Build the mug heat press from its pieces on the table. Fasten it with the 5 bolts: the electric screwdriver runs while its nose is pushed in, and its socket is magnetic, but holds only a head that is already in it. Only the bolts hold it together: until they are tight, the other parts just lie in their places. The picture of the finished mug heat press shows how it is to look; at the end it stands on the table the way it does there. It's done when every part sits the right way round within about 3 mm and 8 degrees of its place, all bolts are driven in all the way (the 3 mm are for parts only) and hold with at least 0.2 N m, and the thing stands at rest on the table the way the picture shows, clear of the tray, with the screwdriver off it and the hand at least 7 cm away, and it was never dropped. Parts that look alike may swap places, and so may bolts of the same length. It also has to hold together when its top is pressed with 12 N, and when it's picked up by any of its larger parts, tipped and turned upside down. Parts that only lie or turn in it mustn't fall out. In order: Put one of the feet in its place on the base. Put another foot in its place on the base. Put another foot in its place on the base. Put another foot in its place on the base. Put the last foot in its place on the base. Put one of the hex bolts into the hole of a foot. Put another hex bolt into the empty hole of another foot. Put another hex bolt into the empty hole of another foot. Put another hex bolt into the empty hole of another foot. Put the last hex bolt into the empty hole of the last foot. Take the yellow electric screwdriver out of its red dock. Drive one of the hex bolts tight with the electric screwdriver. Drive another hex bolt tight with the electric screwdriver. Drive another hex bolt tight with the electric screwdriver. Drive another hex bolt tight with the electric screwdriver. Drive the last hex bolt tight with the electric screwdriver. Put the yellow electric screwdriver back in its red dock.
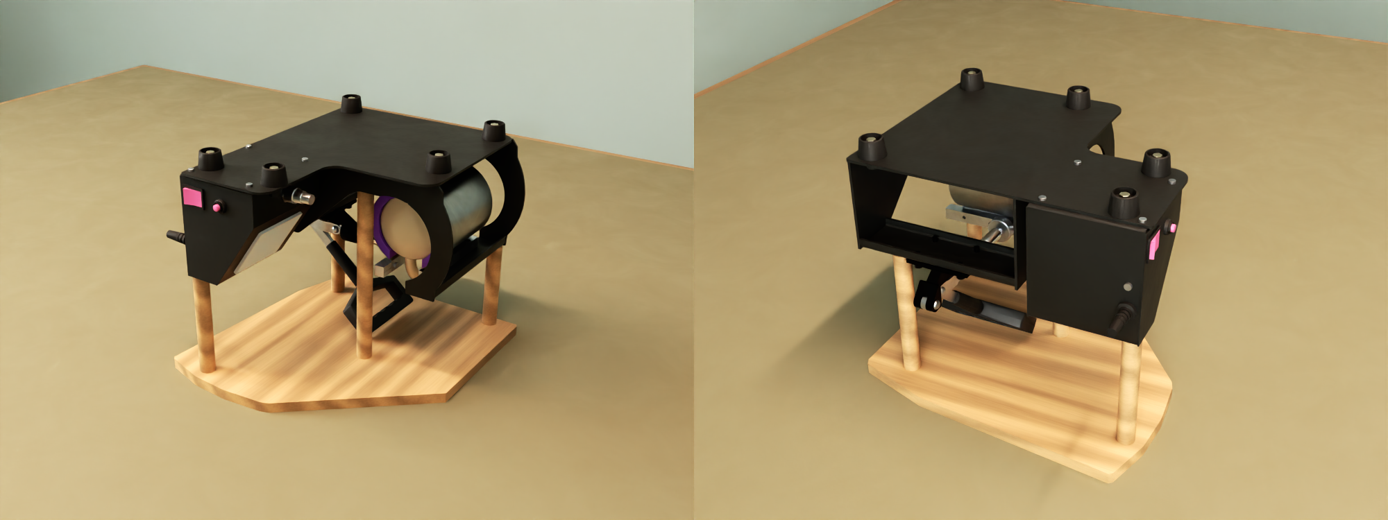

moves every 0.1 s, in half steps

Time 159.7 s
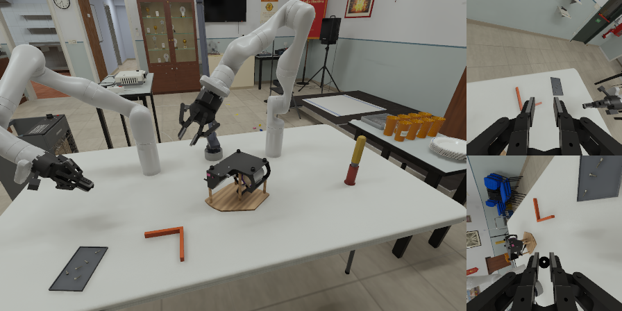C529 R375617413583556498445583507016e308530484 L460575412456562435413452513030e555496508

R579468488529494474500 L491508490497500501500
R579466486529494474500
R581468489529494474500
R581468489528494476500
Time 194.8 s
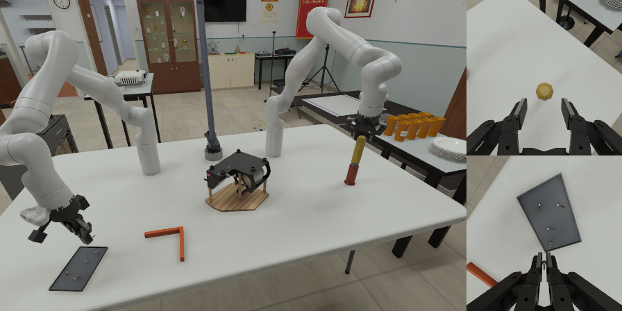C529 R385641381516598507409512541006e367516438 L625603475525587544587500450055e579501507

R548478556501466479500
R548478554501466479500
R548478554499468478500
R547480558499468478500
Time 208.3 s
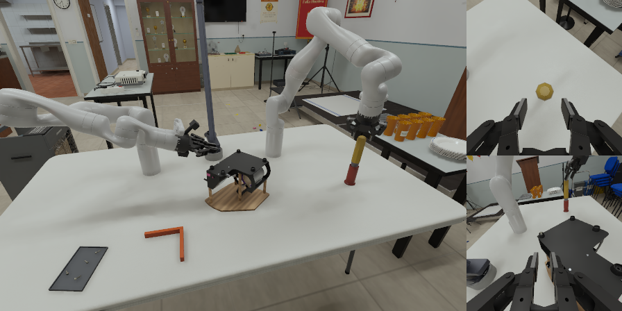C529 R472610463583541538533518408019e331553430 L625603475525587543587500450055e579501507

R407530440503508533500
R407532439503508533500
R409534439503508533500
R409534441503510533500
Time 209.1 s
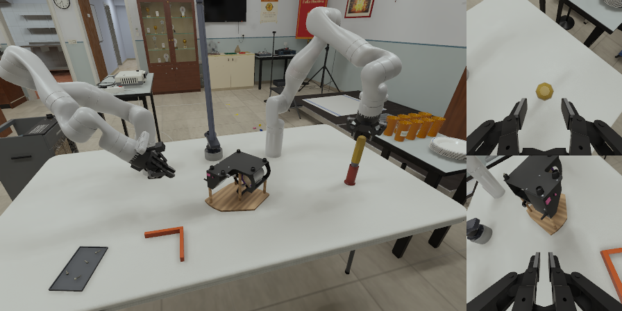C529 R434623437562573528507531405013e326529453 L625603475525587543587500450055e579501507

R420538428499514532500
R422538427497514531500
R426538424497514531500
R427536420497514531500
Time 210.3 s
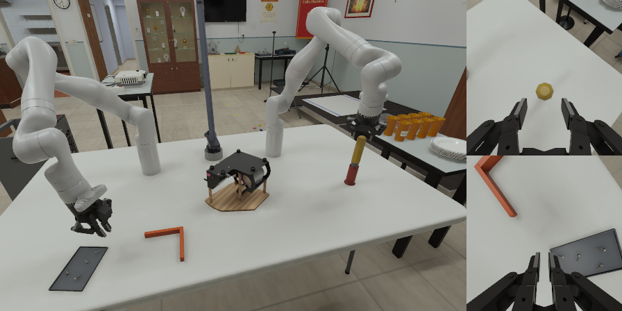C529 R391644386514599507459512409013e349523440 L625603475525587543587500450055e579501507

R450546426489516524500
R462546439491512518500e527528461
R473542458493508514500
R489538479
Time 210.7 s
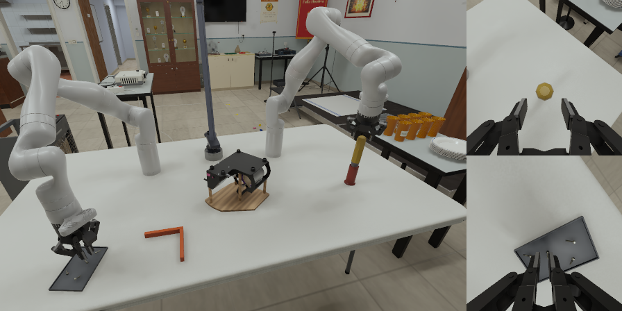C529 R383653374502600501450501413013e354528432 L625603475525587543587500450055e579501507

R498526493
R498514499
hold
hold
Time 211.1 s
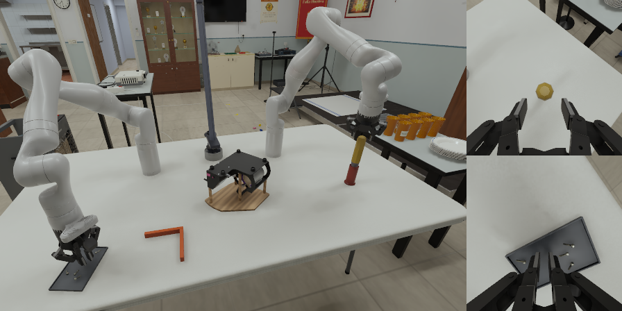C529 R382656373500600500450500413013e355529430 L625603475525587543587500450055e579501507

hold
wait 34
R502496501
R502492501
R502484501
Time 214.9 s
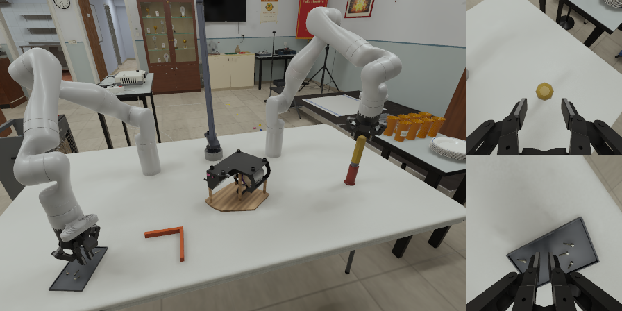C529 R383655373500600499450500413013e355529431 L625603475525587543587500450055e579501507

R499478502
R500470500503502499500
R501466498503508497500
R505464498506518496500
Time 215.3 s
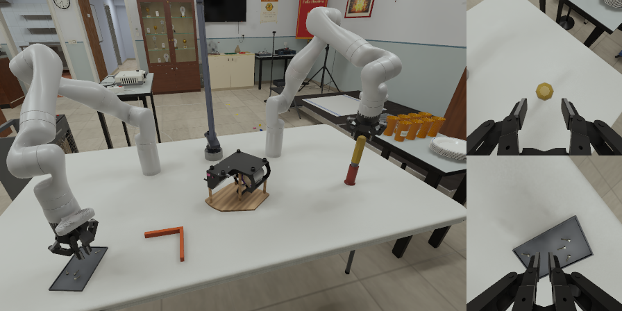C529 R383649373501600501447501415013e355526433 L625603475525587543587500450055e579501507

R513466498511526493500
R529472498515532493500
R540482495517534494500
R544490495517536494500
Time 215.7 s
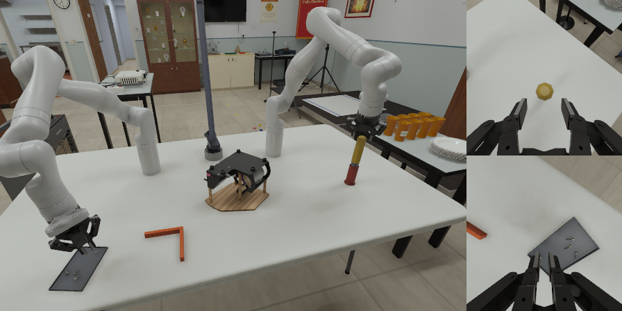C529 R389643372508599510429512431013e358527431 L625603475525587544587500450055e579501507

R544494495517536494500
R544498495517534494500
R546500497518534496500
R544500495518534498500
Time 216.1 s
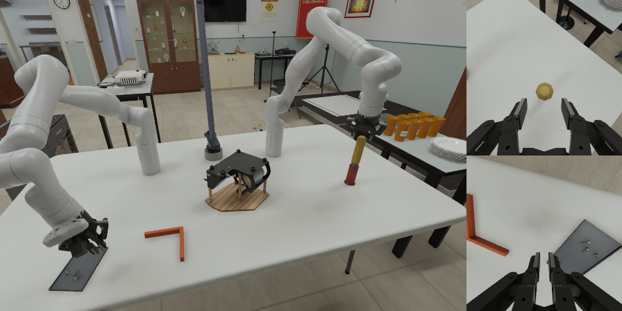C529 R398643371515597520414523454013e363532425 L625603475525587543587500450055e579501507

R547500494520534499500
R544504495520534499500
R542506501520534499500e515540471
R535510510522532499500
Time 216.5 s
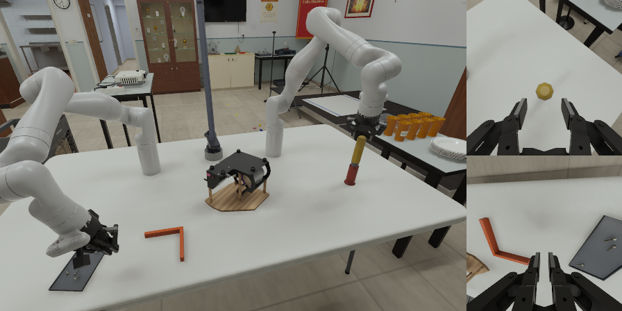C529 R407643371522593529406528480013e368539419 L625603475525587543587500450055e579501507

R515512516523532500500
R489512519523532502500
R465512519523532502500
R455508518523532502500
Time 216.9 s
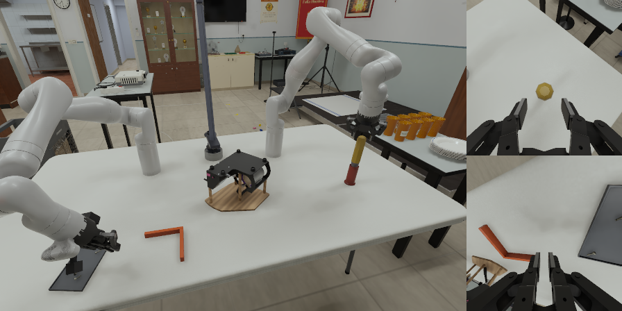C529 R404646375528588538404528507013e366545416 L625603475525587543587500450055e579501507

R456506516525532503500
R456506516524530504500
R456508516526528505500
R456508516526528505500
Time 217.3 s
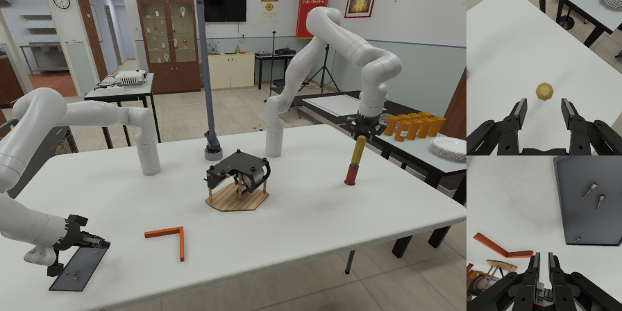C529 R395647378535582546408521533013e361552415 L625603475525587543587500450055e579501507

R458508517527528508500
R457512514527528508500
R459514513527526508500
R461520513525522507500
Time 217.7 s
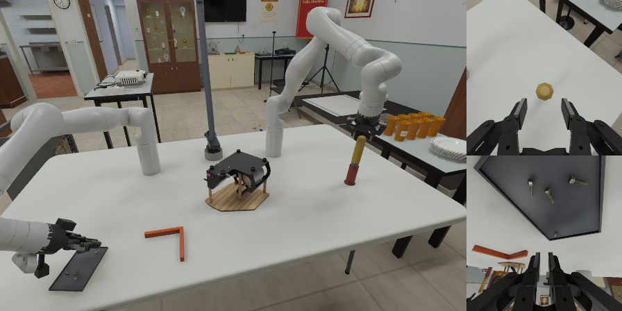C529 R386649381541574553416508553013e357561412 L625603475525587543587500450055e579501507

R471522511519518507500
R483528506513512505500
R495526502
R501520503
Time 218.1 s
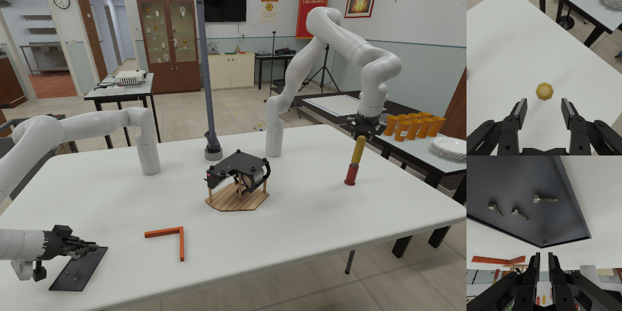C529 R383655383543571556420501560013e355569411 L625603475525587543587500450055e579501507

R499510502
R500504500
hold
hold
R500500500
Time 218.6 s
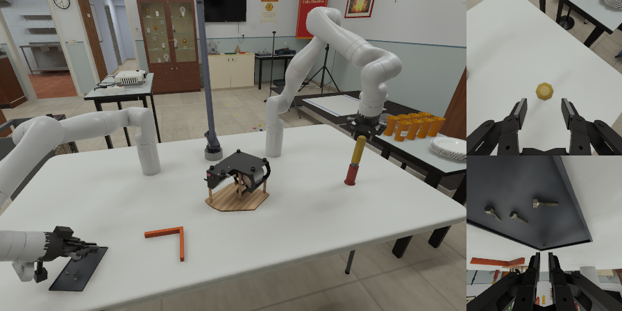C529 R383656383543571556420501560013e355570411 L625603475525587543587500450055e579501507

hold
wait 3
R500500500502500501500
hold
hold
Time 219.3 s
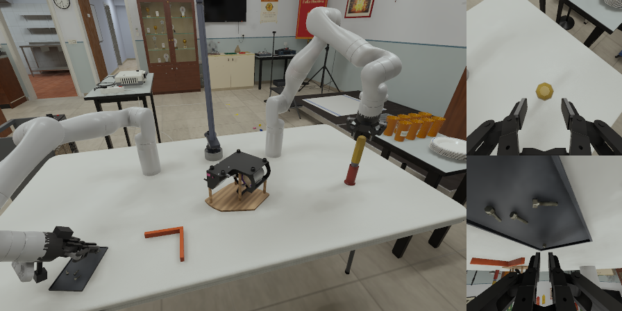C529 R383656383542571557420500560013e355570410 L625603475525587543587500450055e579501507

hold
hold
R500502500
R500506500
R500510500
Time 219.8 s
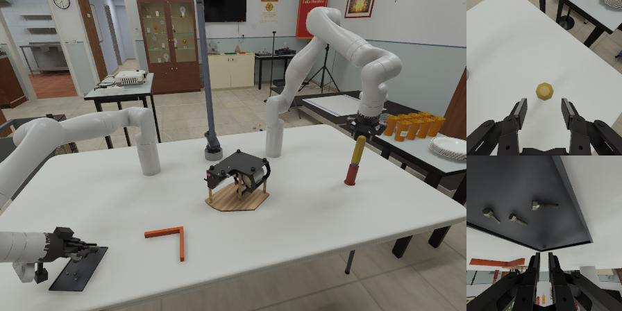C529 R383656383542571557420500560013e355571410 L625603475525587543587500450055e579501507

R500512500
R500510500502502501500
R500508500
R500506500500500500500
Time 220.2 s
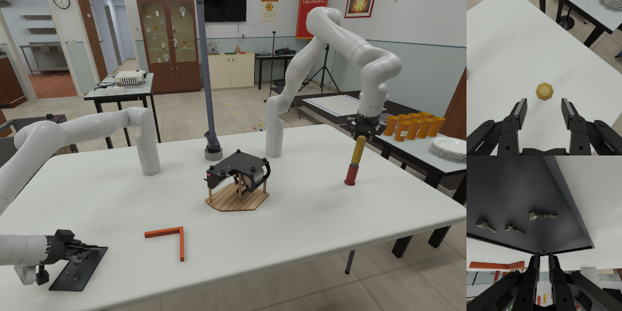C529 R383658383543570557420500560013e355573410 L625603475525587543587500450055e579501507

R500504500
R500504500500500500487
hold
hold
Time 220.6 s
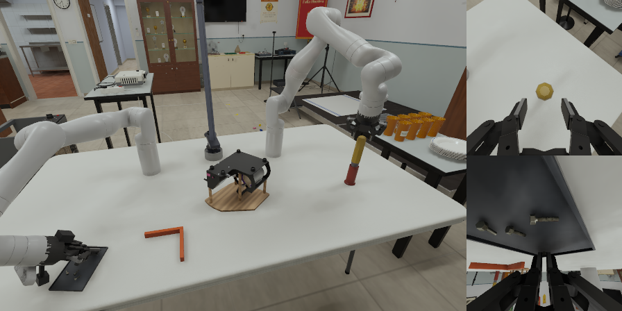C529 R383659383543570557420500560006e355573410 L625603475525587543587500450055e579501507

R500498500
hold
R499502502
hold
R500502500
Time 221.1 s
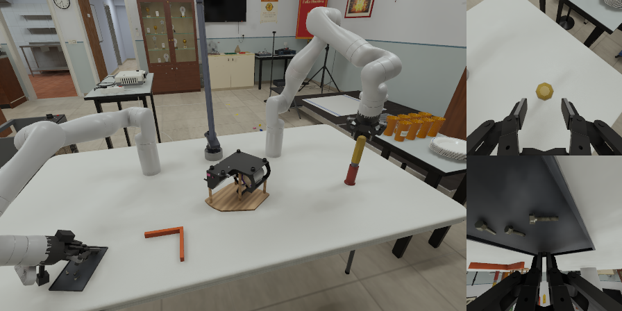C529 R383659383543570557420500560006e355573410 L625603475525587543587500450055e579501507

hold
Re517492495
hold
hold
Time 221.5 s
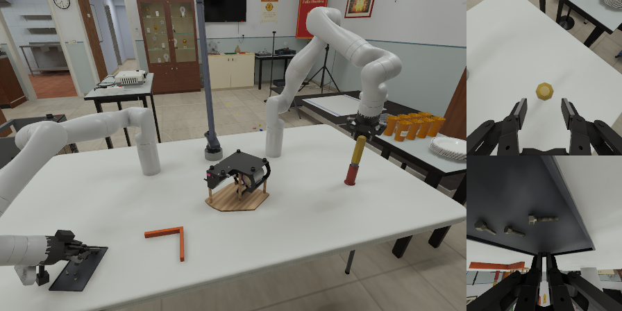C529 R383659383543570557420500560006e357572409 L625603475525587543587500450055e579501507

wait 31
R500498500
R500492500
R502482501
R502468501
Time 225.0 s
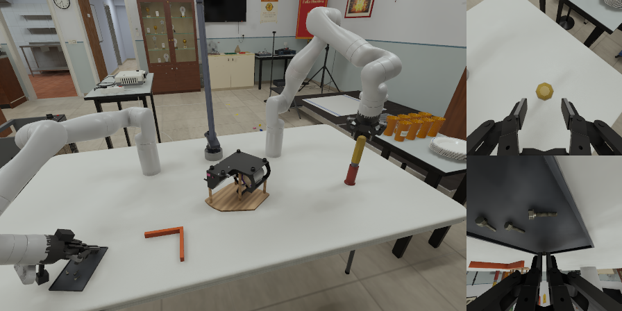C529 R383657383543570557420500560006e357571409 L625603475525587543587500450055e579501507

R506456502495496496500
R514450503490492492500
R530448505483486488500
R550454508481482482500
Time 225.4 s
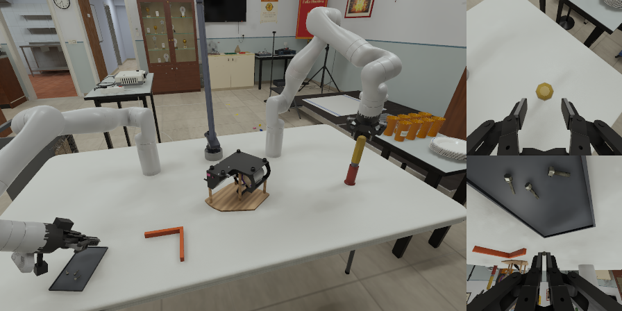C529 R386648383543572554417508555006e357560412 L625603475525587543587500450055e579501507

R566462511478480479500
R572468513475480480500
R576470515473480480500
R577470515473478480500
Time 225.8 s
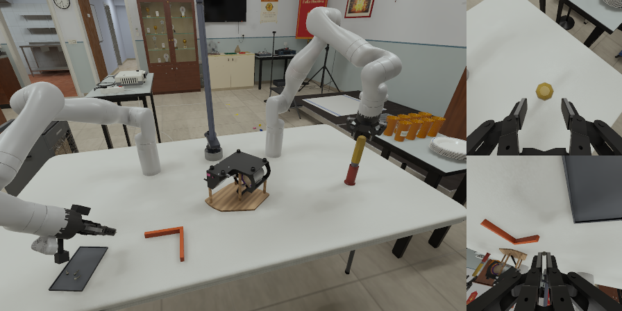C529 R401641386546574549412529539006e359546418 L625603475525587543587500450055e579501507

R577474515473478480500e500448528
R578474514473478482500
R577474515473480482500
R580474514472478483500
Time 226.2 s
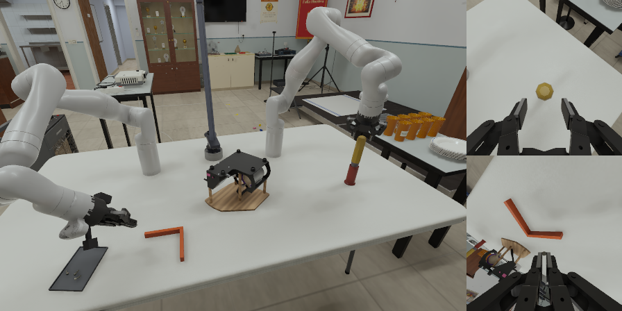C529 R417635390549577542413546517006e361536423 L625603475525587544587500450055e579501507

R579474516472478483500
R579476518472478483500
R575478521471478485500
R576480526471478485500
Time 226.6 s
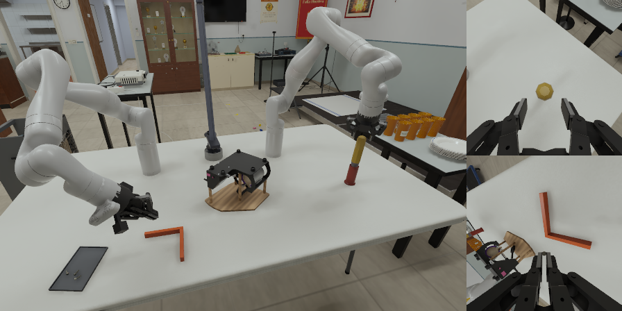C529 R434630393551579534418557492006e364528428 L625603475525587544587500450055e579501507

R576478530471478485500e506470524
R575476534473476488500
R575474534471476487500
R578476533471478487500
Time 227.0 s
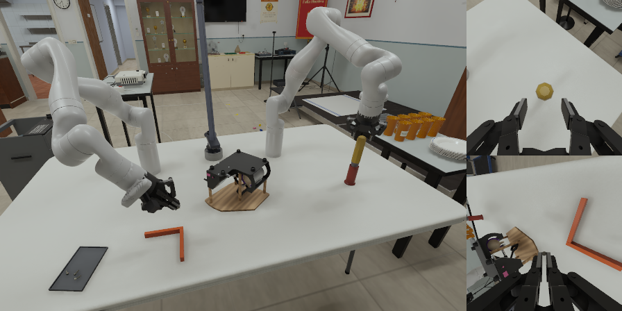C529 R450625400553580527428560466006e366522433 L625603475525587544587500450055e579501507

R575478534472478490500
R573476539472476490500
R570476542469476491500
R567476544469476491500
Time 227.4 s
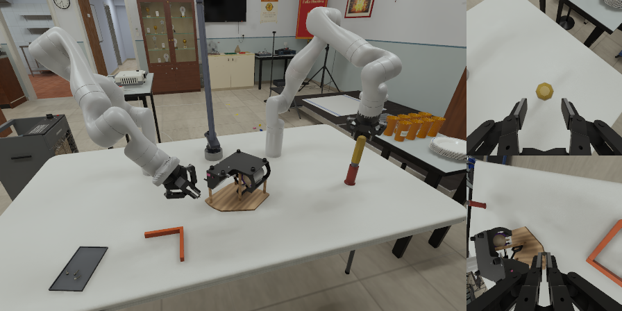C529 R466621408555581519440555442006e371516438 L625603475525587544587500450055e579501507

R568474546471476492500e517476523
R566476547470476493500
R564476551470476493500
R564476553469476493500
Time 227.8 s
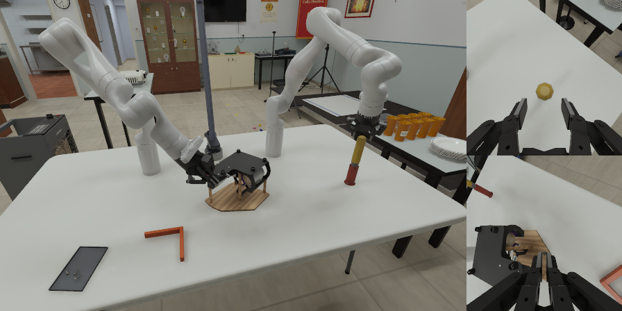C529 R480616418557582512455543422006e376510443 L625603475525587544587500450055e579501507

R564478553469476493500
R564480553470476495500
R564478553469476497500
R562480550469476497500
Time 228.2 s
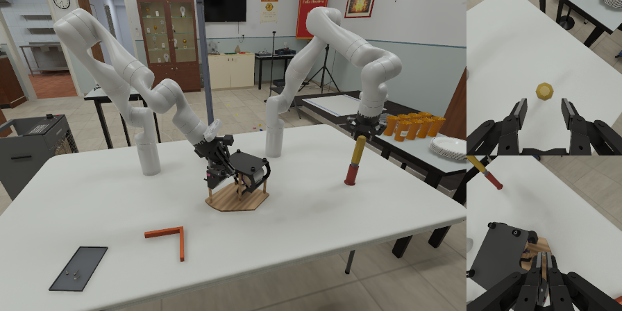C529 R494611429558581504472524407006e385504450 L625603475525587544587500450055e579501507

R561482548471478498500
R559486549473478499500
R552494544475482499500
R541508534481488499500
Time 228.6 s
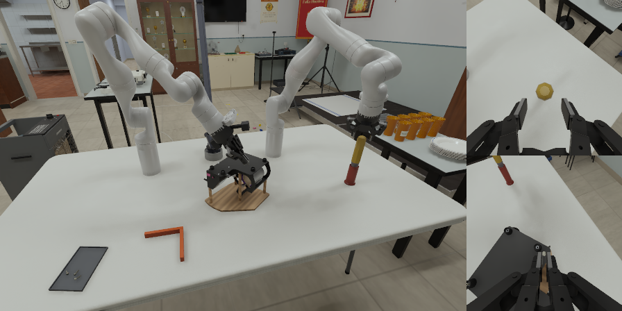C529 R506608440559581497487505401006e396500458 L625603475525587543587500450055e579501507

R525518520489492500500
R510520508
R500516500498500499500
R500508500
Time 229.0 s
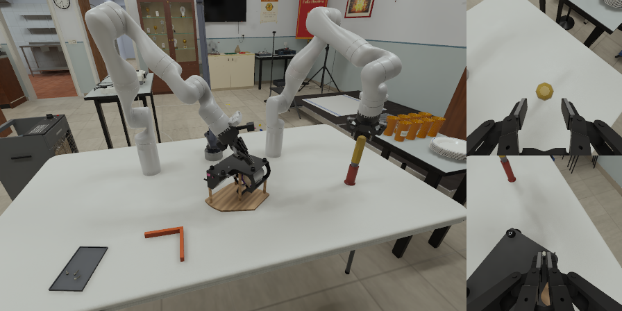C529 R510612442559581495491500400006e401500459 L625603475525587543587500450055e579501507

hold
hold
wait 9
R499504502
R499508502
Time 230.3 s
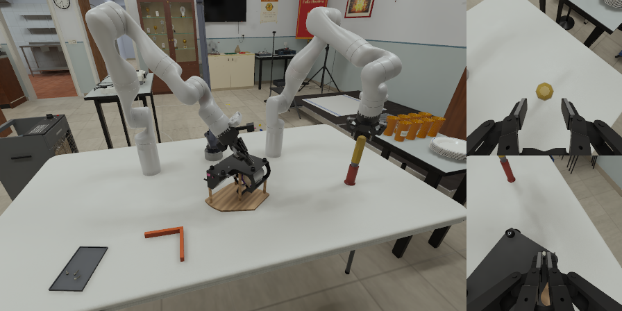C529 R510612442559580495491500400006e401500459 L625603475525587543587500450055e579501507

R499510502
R500508500
hold
R502504501
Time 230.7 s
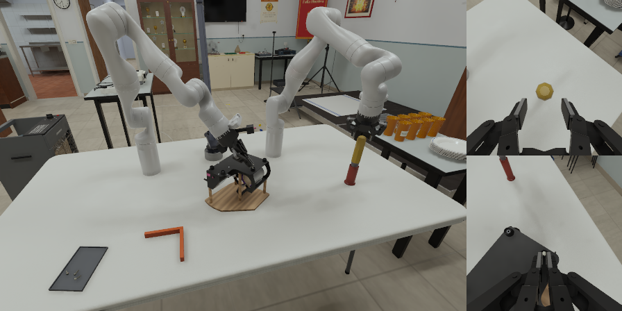C529 R509614442559580495491500400006e402500458 L625603475525587543587500450055e579501507

hold
hold
hold
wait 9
R498500499499500502500
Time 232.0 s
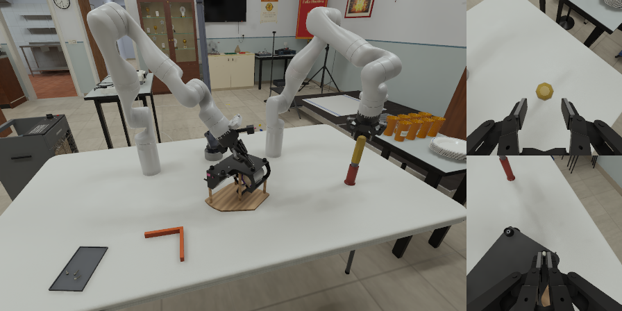C529 R510614442559580495491500400006e403500458 L625603475525587543587500450055e579501507

R498502499
R500502500
R500504500
R499506502
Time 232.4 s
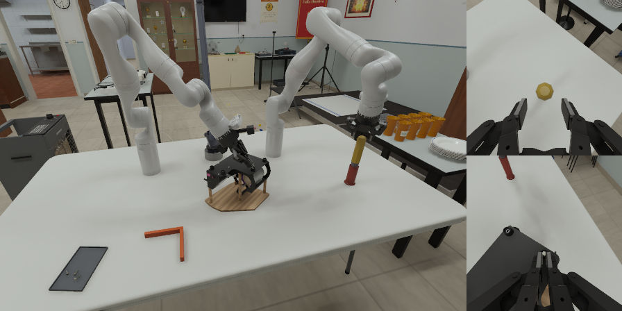C529 R510615442559581494491500400006e403500458 L625603475525587543587500450055e579501507

hold
R500504500
hold
hold
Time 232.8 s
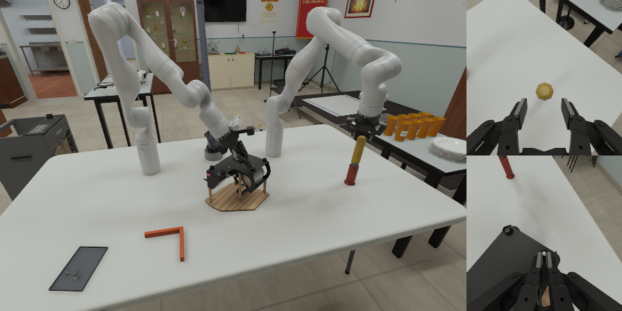C529 R509616442559581494491500400006e404500458 L625603475525587543587500450055e579501507

hold
hold
R500500500500500500514
R500500500500500500513
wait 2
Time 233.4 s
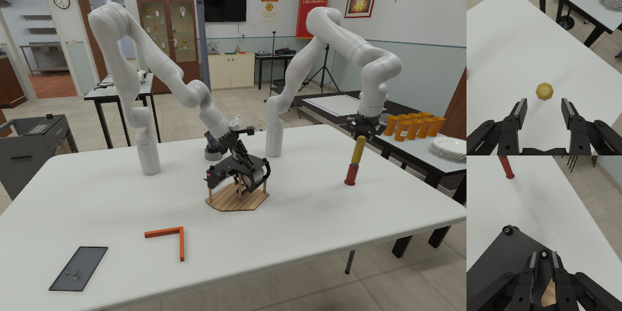C529 R510616442558581494491500400019e404500458 L625603475525587543587500450055e579501507

hold
hold
hold
hold
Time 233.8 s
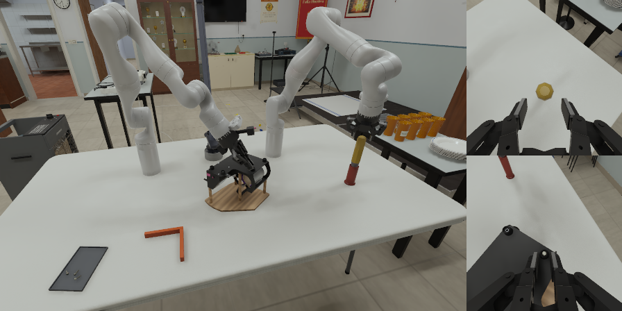C529 R510616442559581494491500400019e404500458 L625603475525587543587500450055e579501507

hold
hold
hold
hold
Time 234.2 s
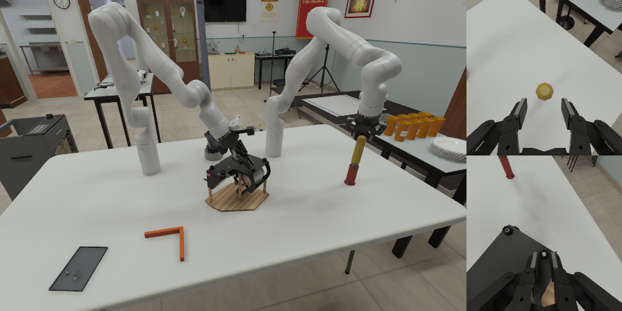C529 R510616442559581494491500400019e404500458 L625603475525587543587500450055e579501507

hold
hold
hold
hold
